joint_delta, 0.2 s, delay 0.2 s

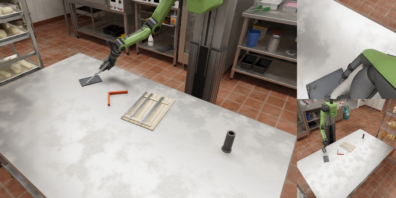R joints 14 23 61 -52 164, 552 -447 75, 85 -12 -52, -51 -47 -72, 21, tips 15 18 124, 24 53 125, 7 55 126, -10 43 56. Torso joints 848. Base. Camera 1325 784 845, -57 -57 -59, -70 71 0

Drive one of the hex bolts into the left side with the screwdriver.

R511497480511506485t502519496i498490496m498487494 B500500500
